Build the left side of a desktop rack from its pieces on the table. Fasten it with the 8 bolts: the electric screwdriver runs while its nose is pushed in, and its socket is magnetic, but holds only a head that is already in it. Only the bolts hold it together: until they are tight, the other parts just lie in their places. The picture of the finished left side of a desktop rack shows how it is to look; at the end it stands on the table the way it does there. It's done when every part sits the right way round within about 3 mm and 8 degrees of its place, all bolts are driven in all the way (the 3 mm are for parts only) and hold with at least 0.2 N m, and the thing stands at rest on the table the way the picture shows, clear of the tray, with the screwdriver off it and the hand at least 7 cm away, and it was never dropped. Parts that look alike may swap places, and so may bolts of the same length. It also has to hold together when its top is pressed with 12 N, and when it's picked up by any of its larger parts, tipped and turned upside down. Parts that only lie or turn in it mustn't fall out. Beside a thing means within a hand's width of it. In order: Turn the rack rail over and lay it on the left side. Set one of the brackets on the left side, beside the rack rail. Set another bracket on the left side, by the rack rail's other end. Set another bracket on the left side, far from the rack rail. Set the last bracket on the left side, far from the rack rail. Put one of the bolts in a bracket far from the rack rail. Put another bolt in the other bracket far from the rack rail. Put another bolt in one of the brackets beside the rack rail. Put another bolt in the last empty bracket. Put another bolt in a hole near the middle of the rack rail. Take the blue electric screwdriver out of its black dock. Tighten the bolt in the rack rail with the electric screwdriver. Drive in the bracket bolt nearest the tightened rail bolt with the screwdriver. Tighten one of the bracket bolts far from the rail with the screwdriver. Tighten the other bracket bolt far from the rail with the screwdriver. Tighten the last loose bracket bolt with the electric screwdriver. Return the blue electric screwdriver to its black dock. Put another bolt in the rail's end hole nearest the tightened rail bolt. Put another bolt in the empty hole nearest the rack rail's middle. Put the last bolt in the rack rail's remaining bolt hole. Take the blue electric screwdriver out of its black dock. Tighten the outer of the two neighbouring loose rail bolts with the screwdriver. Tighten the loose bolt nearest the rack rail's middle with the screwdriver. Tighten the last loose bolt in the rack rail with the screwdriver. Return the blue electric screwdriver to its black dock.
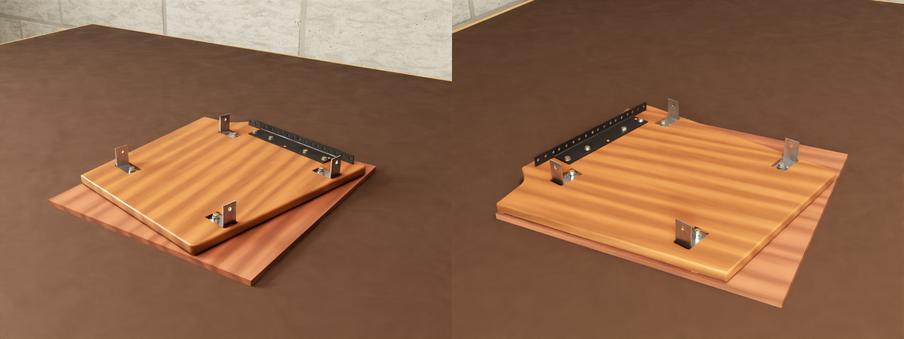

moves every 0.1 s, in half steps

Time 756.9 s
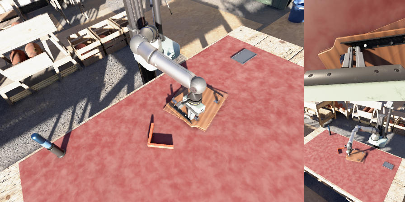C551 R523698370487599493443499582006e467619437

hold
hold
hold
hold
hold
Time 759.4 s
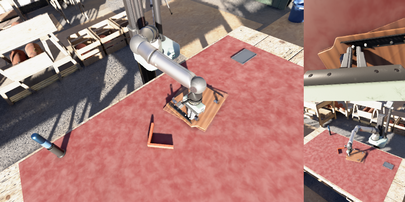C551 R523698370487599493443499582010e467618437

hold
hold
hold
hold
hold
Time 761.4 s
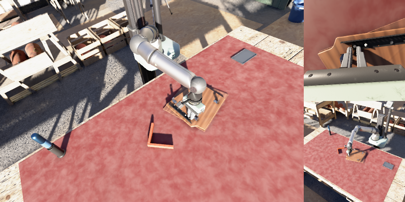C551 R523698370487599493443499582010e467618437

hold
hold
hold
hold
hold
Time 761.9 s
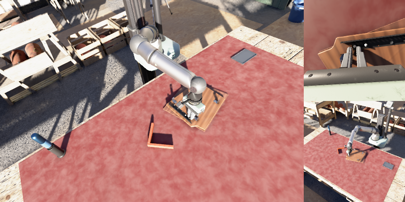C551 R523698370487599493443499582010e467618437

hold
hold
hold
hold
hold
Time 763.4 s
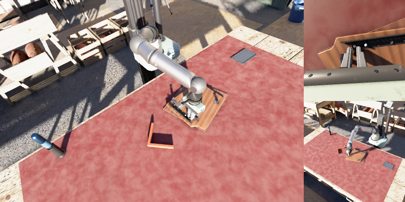C551 R523698370487599493443499582010e467618437

hold
hold
hold
hold
hold
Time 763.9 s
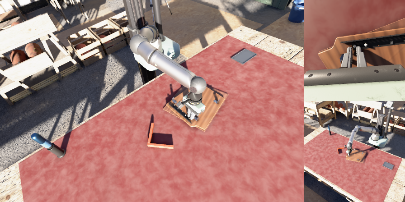C551 R523698370487599493443499582010e467618437

hold
hold
hold
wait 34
R500494498
R500478498
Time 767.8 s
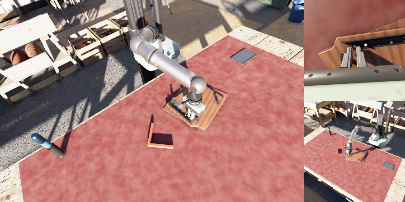C551 R523697370487599493443499582010e467618437

R500458500
R500436502e501476512
R500420502
R500410498
R500408496e510470513
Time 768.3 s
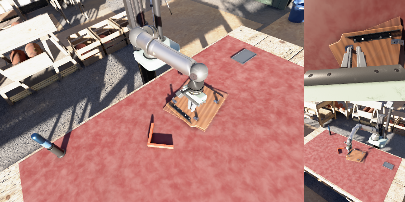C551 R523677370487599492443499582010e468611441

R498410498
R498408500
R502408502e520476514
R502412502
R500424500
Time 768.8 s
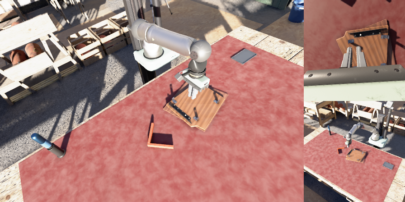C551 R522652370487599492443499582010e472603445

R500436498
R500458498
R498472500
R500484500
R500492500
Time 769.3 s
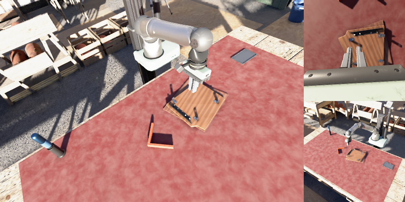C551 R523642370487599493443499582010e477601446

hold
hold
hold
hold
hold
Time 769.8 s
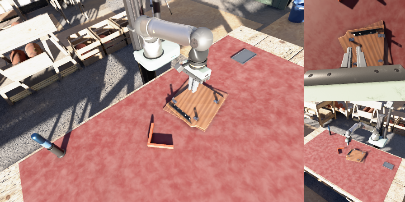C551 R522642370487599493443499582010e477601446

hold
B500497500
B500490500
B500479500
R498500498 B500468500
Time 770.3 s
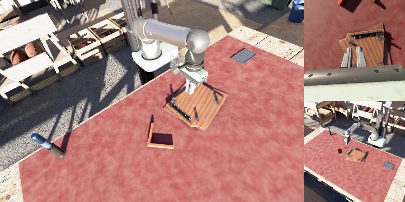C551 R517642366487599492443499582010e473601444

B500458500
B500450500
B500443501
B500439501
B500436500
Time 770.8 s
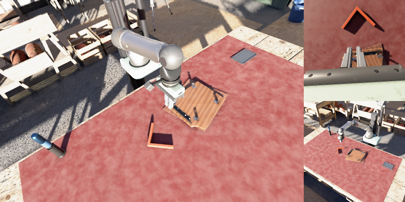C551 R493642349487599493443499582010e450601428

B500435500
B500436500
B500439500
B500444500
B500450501
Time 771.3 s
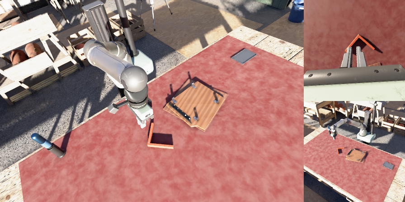C551 R465642330487599493443499582010e422601408

B500458501
B500468500
B500479500
B500489500
hold
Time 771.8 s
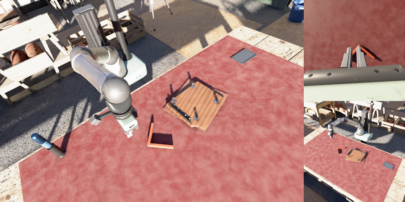C551 R454642322487599493443499582010e409601399

hold
hold
hold
hold
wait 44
R496500500500502500505
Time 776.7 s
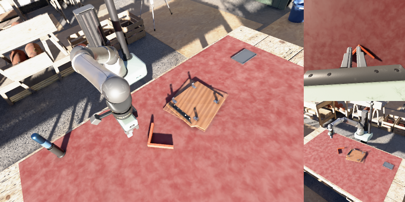C551 R455642322487599493443499582010e409601399

R480500502500506500500
R458500503500510498500
R434502502500516496500
R418500504500522496504
R406498510500526496500e429480525
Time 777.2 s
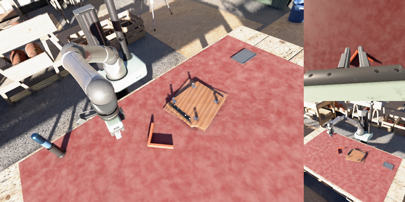C551 R441643323488599494454500589019e398597402

R403496512500526496504
R403500510500526496500
R403502510501528496504
R405500510501528496500e445492527
R406500510500526496504
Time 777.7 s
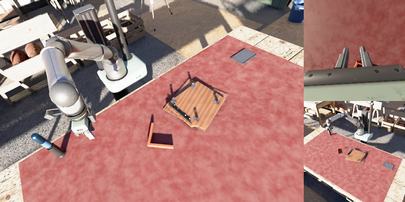C551 R414642327491600496479502598027e380592411

R406502510500526496500
R403502512501526496504
R399504511502526498500e455500526
R397504511502526498504
R399504511502526498500
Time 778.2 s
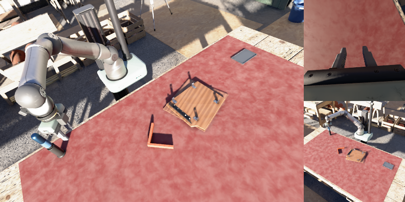C551 R386643330494600499504501600039e368591419

R401500512500526498504
R403498510500526496500e466508518
R403500510501526496504
R403502510502526498500
R405498512502526500500
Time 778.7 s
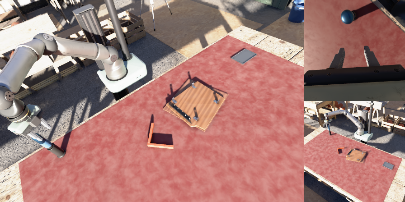C551 R359643333497600501529500596047e359593424

R415500511502524498500e476518503
R433504508502518498503
R458508505500512500500
R480510502
R492508501
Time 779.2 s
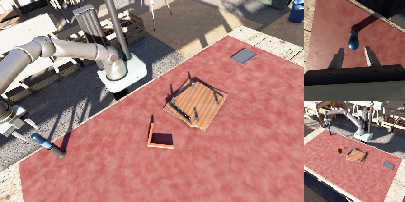C551 R344645336498600502542499591050e355596425

R498506500
hold
hold
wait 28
R500502500500500500503
R500514500
